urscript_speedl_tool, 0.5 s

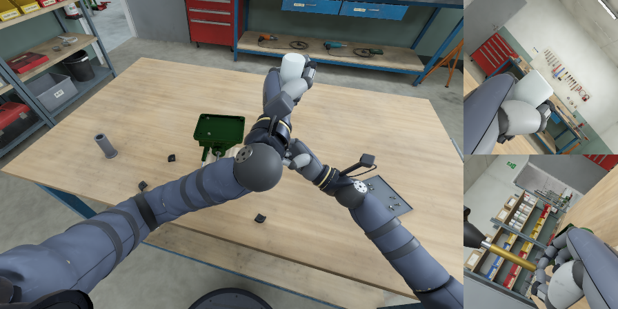R 94 383 336, -97 -21 -7, -7 0 100, 0, tips 18 38 107, 19 51 108, 6 45 63, -10 43 56, -22 42 51. L 154 195 363, 86 -9 50, 50 18 -84, 0, tips 37 -65 101, 19 -35 73, 6 -33 73, -8 -28 69, -21 -28 67. Base. Head 7 50. Camera 637, 0 77 64, 100 0 0

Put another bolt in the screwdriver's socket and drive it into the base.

speedl(in_tool([0.001, -0.001, 0.000, 0.00, 0.00, 0.00]), a=5) # right
rq_move(236) # right
set_thumb([0.002, -0.014, 0.000]) # right
set_index([-0.003, 0.024, 0.000]) # right
set_middle([0.000, 0.000, 0.011]) # right
set_ring([0.001, -0.006, 0.006]) # right
set_little([0.001, -0.005, 0.005]) # right
speedl(in_tool([0.000, 0.000, 0.000, 0.00, 0.00, 0.00]), a=5) # left
rq_move(255) # left
set_thumb([0.000, 0.000, 0.000]) # left
set_index([0.000, 0.000, 0.000]) # left
set_middle([0.000, 0.000, 0.000]) # left
set_ring([0.000, 0.000, 0.000]) # left
set_little([0.002, 0.000, 0.000]) # left
set_base([0.000, 0.000, 0.000])
set_head([0.00, 0.00])
